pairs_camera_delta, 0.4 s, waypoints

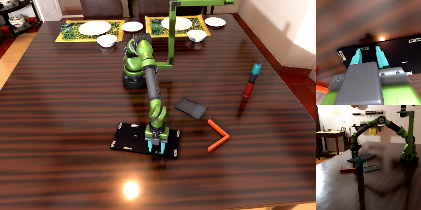R -5 195 998, -2 77 64, -99 -12 12, 44. Camera 865, 0 -71 -70

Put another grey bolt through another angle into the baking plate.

position x=+0 y=-2 z=-2 grip=+16
